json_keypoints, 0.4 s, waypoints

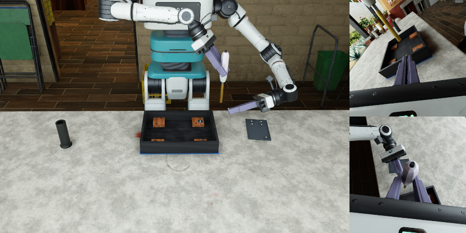R 464 179 277, 25 59 -77, 92 -40 0, 28. L 466 225 91, 10 -95 -29, -91 3 -41, 2. Base. Camera 1538 -31 781, -83 1 -56, 1 100 0
{"right": {"points": [433.4, 108.4, 368.7, 441.5, 188.9, 276.9, 485.7, 169.8, 276.7]}, "left": {"points": [454.1, 339.8, 125.6, 456.1, 225.7, 86.8, 476.1, 225.1, 95.7]}, "base": [0.0, 0.0, 0.000]}

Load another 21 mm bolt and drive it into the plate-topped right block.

{"right": {"points": [431.3, 108.9, 365.9, 452.2, 184.1, 274.2, 470.7, 176.1, 274.1]}, "left": {"points": [448.4, 335.2, 118.1, 450.6, 216.9, 95.6, 470.3, 218.3, 98.9]}}
